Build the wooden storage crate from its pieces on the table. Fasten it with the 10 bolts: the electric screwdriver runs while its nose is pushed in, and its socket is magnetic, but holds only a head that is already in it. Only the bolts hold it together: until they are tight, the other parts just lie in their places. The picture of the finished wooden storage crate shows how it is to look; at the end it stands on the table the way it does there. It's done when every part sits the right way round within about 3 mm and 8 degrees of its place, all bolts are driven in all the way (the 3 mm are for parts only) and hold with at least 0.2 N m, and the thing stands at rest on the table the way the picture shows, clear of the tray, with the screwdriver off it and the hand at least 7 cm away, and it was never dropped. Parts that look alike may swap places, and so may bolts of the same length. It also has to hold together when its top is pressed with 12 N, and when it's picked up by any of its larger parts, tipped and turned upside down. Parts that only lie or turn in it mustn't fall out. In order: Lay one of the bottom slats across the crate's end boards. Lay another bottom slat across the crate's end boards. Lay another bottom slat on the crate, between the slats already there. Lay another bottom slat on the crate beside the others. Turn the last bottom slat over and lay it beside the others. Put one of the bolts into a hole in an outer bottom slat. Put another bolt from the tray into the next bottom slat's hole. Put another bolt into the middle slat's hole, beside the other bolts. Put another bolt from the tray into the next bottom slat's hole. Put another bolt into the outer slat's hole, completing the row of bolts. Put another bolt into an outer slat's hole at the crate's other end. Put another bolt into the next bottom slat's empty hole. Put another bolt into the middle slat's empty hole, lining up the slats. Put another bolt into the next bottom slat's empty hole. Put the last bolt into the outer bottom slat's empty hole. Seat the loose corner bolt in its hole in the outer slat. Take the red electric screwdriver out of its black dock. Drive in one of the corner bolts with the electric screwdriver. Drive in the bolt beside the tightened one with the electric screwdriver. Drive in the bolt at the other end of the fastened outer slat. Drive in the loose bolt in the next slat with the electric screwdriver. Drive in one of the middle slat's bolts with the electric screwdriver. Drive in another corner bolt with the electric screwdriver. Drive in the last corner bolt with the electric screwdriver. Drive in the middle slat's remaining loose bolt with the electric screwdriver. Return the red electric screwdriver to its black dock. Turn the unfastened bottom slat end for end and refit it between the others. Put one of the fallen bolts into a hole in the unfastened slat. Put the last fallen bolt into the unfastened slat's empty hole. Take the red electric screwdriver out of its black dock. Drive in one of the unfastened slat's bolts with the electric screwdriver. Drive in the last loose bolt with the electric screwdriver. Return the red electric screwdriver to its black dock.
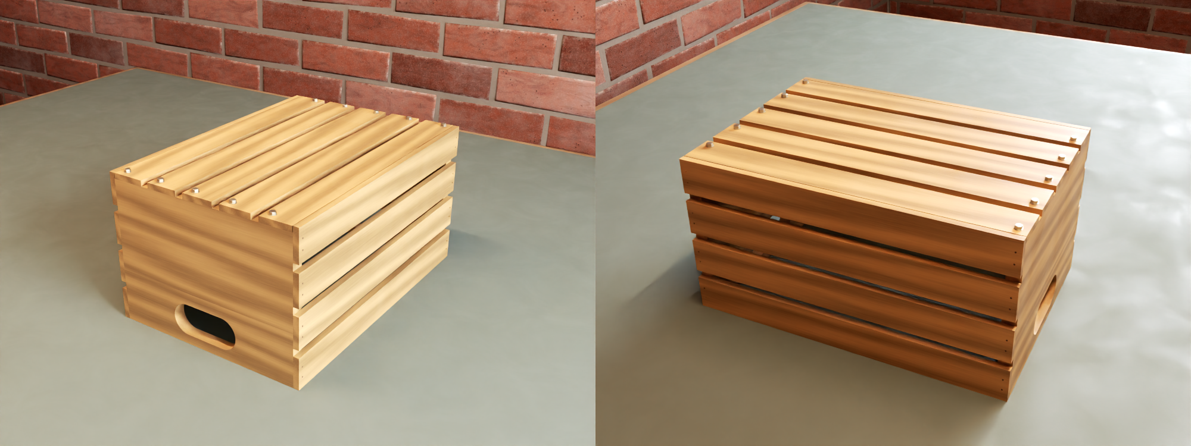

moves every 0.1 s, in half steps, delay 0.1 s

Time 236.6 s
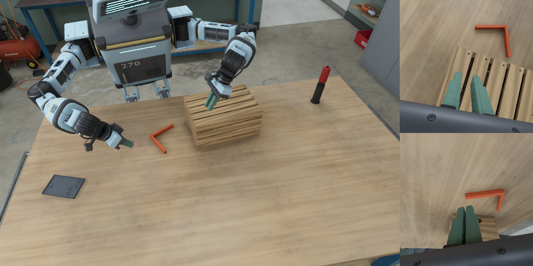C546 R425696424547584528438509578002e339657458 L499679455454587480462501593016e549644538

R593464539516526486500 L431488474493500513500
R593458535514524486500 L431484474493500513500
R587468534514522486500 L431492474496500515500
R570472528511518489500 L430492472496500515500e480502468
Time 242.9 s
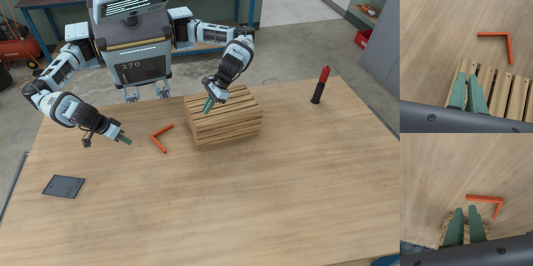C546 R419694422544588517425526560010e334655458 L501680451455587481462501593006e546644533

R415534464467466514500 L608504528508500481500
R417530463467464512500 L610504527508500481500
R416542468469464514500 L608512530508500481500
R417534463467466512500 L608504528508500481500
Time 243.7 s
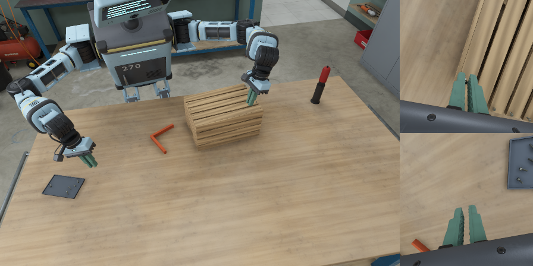C546 R382710406525596488403525499010e314657466 L549682464481598492463501593006e551641543

R419528459467466512500 L548518513503500490500
R419542463469466514500 L525536507
R421532461467464512500 L508528501
R429532464471468509500 L500518500
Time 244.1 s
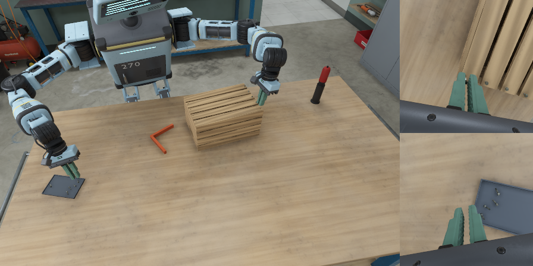C546 R365716398522593471406512468010e304658473 L559687467487599494463501593006e552641545

R442536467475474509500
R467538474483484506500
R491534479492492503500
R505522487
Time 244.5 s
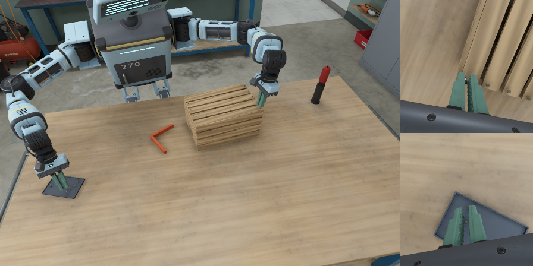C546 R354724391523589460413501452010e299661478 L558688467487599493463501593006e552642545

R502508496
hold
hold
hold
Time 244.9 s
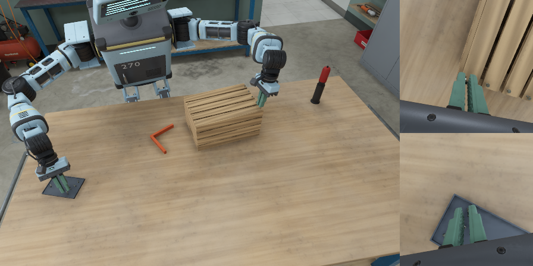C546 R355726390523589460413501451010e301662477 L558688467487599493463501593006e552642545

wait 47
L500502500
L502508500
L502510502
L500508502
R502506498500504500500
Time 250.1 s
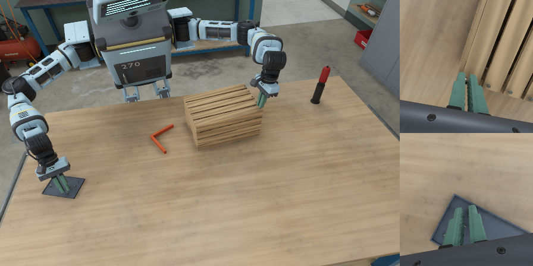C546 R355726390523589460413501451010e301662477 L559689467487599493463501593006e552643545

R505518491500508500500 L500502500
R505524487500508500500 L500504500
R503518492500506500500
R502508496 L500502500
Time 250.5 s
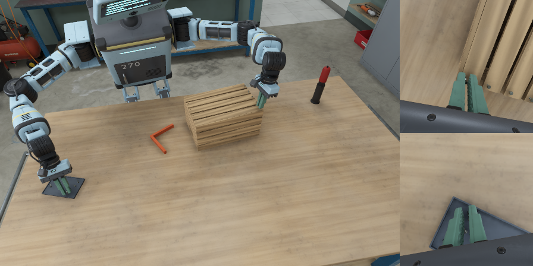C546 R356729389521589459411501455010e303664475 L559690467487599493463501593006e552643545

R502504498 L500502502
hold
L500502500
R502502500500500500490 L500502500502500500500
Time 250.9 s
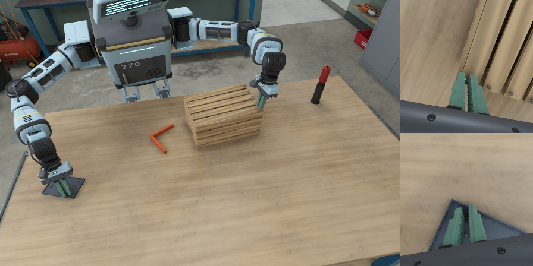C546 R356730388521589459410501456010e303664475 L559690467487599493463502593006e552643546

hold
hold
hold
hold
hold
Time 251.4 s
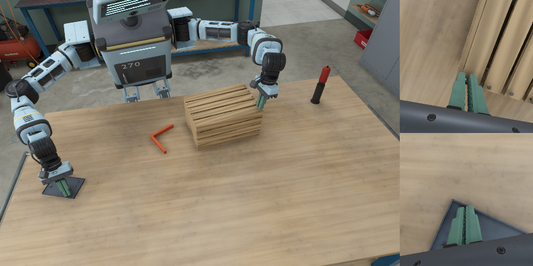C546 R356730388521589459410501456002e303665475 L559691467487599494463501593006e552643545

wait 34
L500502500
L500504500
L500506500
L500506500500500500514
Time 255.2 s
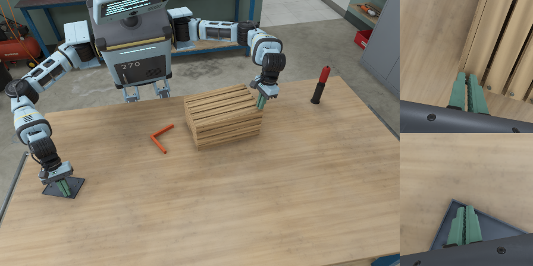C546 R356730388521589459410501456002e303665475 L559691467487599494463501593006e552643545

L500502500500500500510
hold
L500500500
R500500500 L500500500
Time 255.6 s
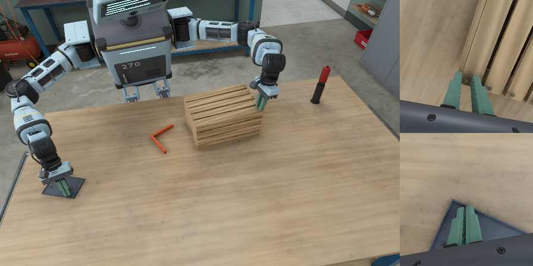C546 R356730388521589459410501456002e303665475 L559692467487599494463501593016e552644545

R502484502 L500490500
R506464503502502500500 L498478498
R528450513511512495500 L481470494498500502500
R556452528523522491500e520478480 L463470490497500506500
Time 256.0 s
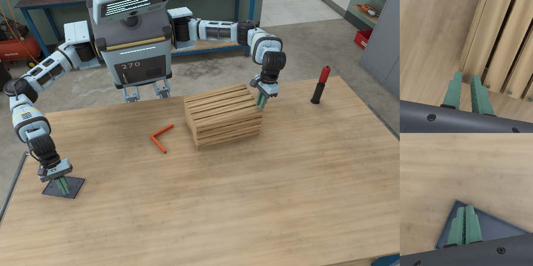C546 R357725389521589460409502458002e303663475 L558689467487599494463501593016e552643545

R577460537529530489500 L446478484497500510500e498490496
R584468545533534488500 L433488482495500513500
R588468546535536488500 L425490479493500513500
R588470548535536488500 L425496481496500515500
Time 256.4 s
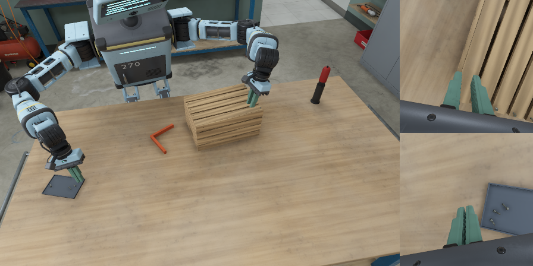C546 R372717396521594473404515478002e309659470 L547684464481598491463501593016e551641544

R590468546535536486500 L427492480496500515500
R590468544535536486500 L427492480495500513500e495498491
R590468544533534486500 L425492481493500513500
R590468546533534486500 L425492481494500515500
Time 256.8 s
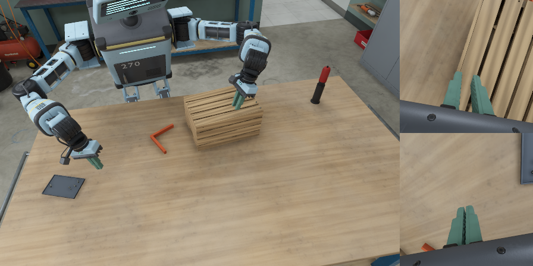C546 R394709407526596494405527515002e320658464 L529682458470594487462501593016e550642542

R590470548535536488500e546498481 L427494480496500515500
R590466546535536486500 L427490478495502513500e492500483
R588464544535536486500 L427488480493502513500
R587462542533536486500e543496491 L427486480493500513500
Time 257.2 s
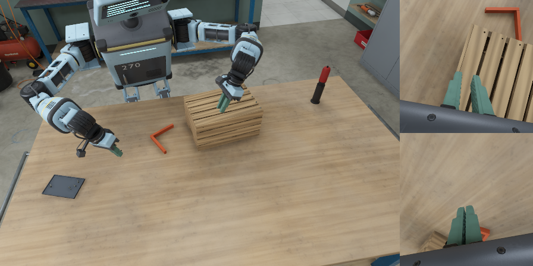C546 R411704416535593509414528543002e331658459 L514682455462591484463501593016e549643538

R592466544533536486500 L427492482495500513500
R592466544535536486500 L429492480496500515500
R591468542535536486500 L427494480496500515500
R593462539533536486500e538500494 L427490480493500513500
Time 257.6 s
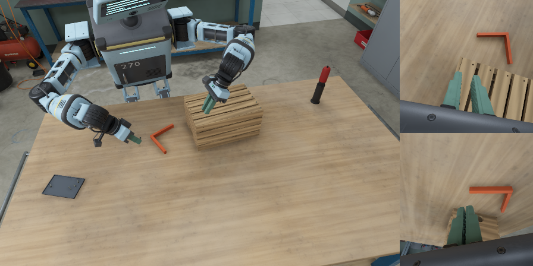C546 R433695427549584522436519574002e340658458 L496679450451585480462500593016e546643534

R587466540531532488500 L427490482493500513500
R581466535529530489500 L429490482495500513500e485504478
R564472527523524489500 L429488480494500515500
R538484518515518492500 L427492480494500515500
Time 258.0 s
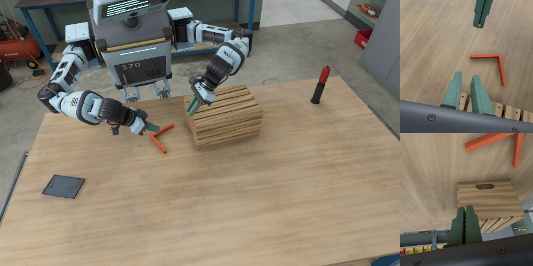C546 R450688434561575526455506589002e349658456 L482677446445580477463501593016e543645528

R519490508507510495500 L427492480495500513500
L429496480495500511500e477502473
R500500500 L440504483495500509500
L452516485497500506500
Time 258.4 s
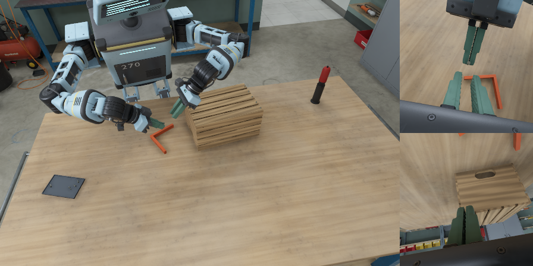C546 R455685437566571526462501593002e351659456 L464675441437573473463501593016e538646522

L468522488
L479516492
L490508497
hold
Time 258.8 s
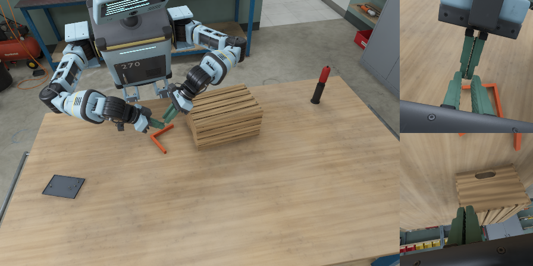C546 R455686437566571526462501593002e351659457 L458678439435571473462501593016e535649518

L500500500
hold
hold
hold
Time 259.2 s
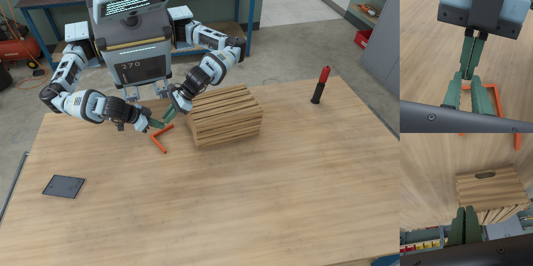C546 R455686437566571526462501593002e351659457 L458679439435571473462501593016e535649518

hold
hold
hold
hold
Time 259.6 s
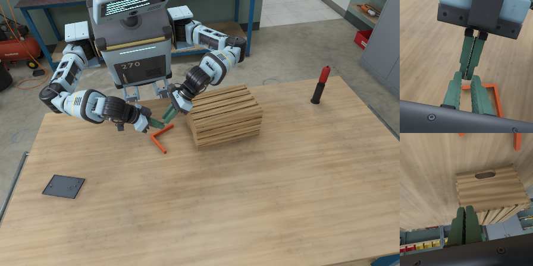C546 R455686437566571526462501593002e351659457 L457679439435571473463501593016e535649518

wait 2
L496506498
L489512495
L489512495
L494508497
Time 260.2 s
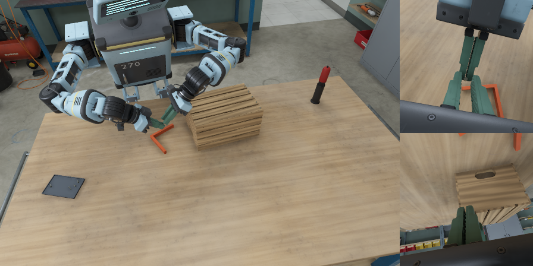C546 R455686437566571526462501593002e351659457 L456680438435571473463501593016e534649517

L496504498
hold
L498502500
L498502500500500500484
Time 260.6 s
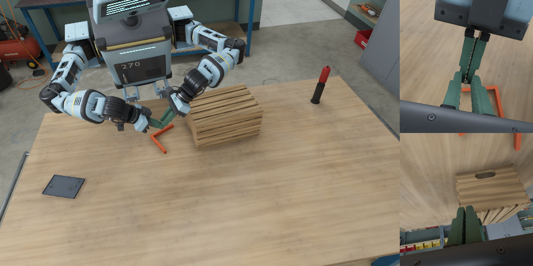C546 R455686437566571526462501593002e351659457 L455681438435571473463501593016e533650517

hold
hold
hold
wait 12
R502500500500500500514
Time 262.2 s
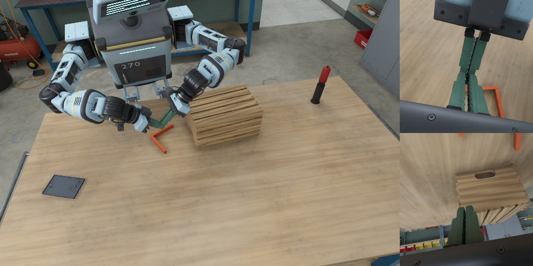C546 R455686437566571526462501593002e351659457 L455681438435571473462501593006e533650517

hold
R500500500
hold
R496498498 L502498502
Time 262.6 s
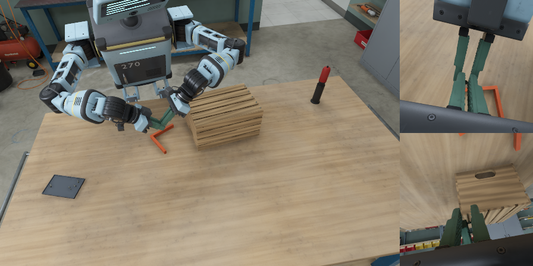C546 R455686437566571526462501593016e351659457 L455681438435571473463501593006e533650517

R483486494500498500500 L513488509
R466478486498494500500 L525480523
R445492478490480503500 L530486553502500496500e537482542
R429514474482466504500 L531498577503500494500
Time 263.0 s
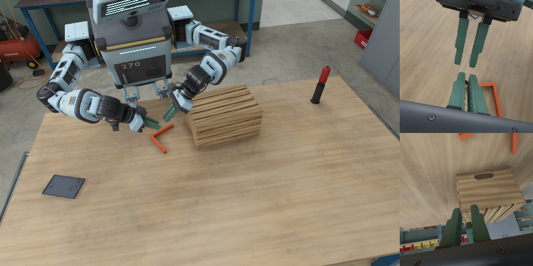C546 R450683435564571528459502591016e349658457 L459679442436571473462502593006e536649519

R420526471480458504500 L530504587503500494500
R420534469478456505494 L529508591505500493500
R420536469478456505500 L531504591505500491500e540488568
R420536469479456507500 L531504591503502492500
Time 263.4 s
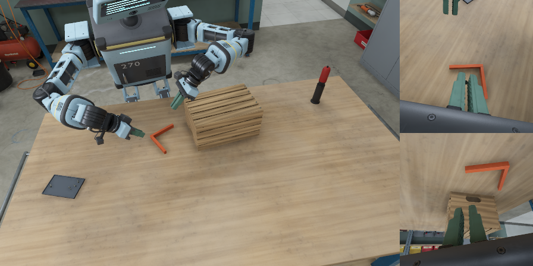C546 R435688429554577534435513575010e344658457 L464679459439575474462501592006e546647533

R420536469479454507500 L531506593503502494500
R418536467479454507500 L531506591505500493500
R418536467478456505500e484492500 L528508583505500493500
R417534465478456505500 L522512572503502494500e517496562
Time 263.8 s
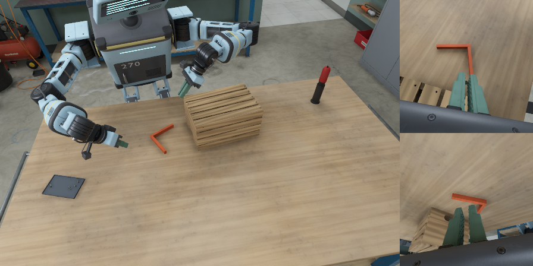C546 R415697421537585537412520542010e342658457 L472680481444579476462501592006e554646549

R419534465476454505500 L516518547
R421532465476454505500 L509524523502500498500
R419536463479456507500 L503528510
R419536461479456507500 L500522502
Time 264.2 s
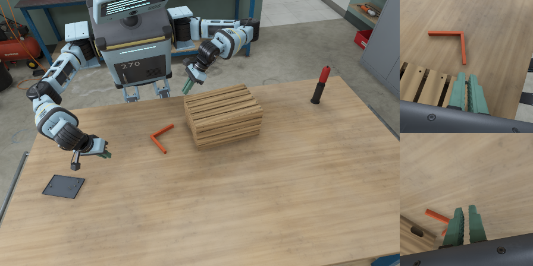C546 R397704413523592532403522506010e338657458 L475685490446581477462501593006e556646560

R417534463477454507500 L502514500
R419532463476454505500
R419532463478456505500 L500500500
R419534463478456505500
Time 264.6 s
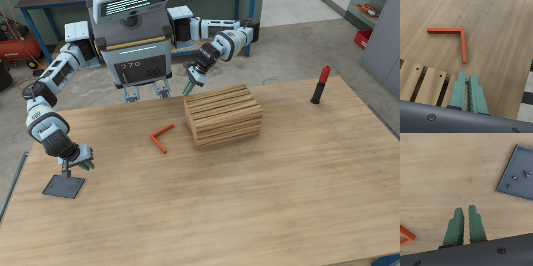C546 R379711405510597521406516470010e332658459 L475687490446581477462501593006e557648560

R421534463478454505500e463500510
R425534462478456505500
R434536465480462504500
R446540472484470504500
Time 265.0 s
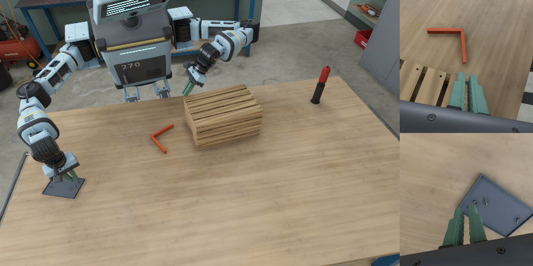C546 R363719397503600507421506439010e325659462 L475687490446581477462501593006e557648560

R470540483490482503500
R489534495
R500518498
R500504500
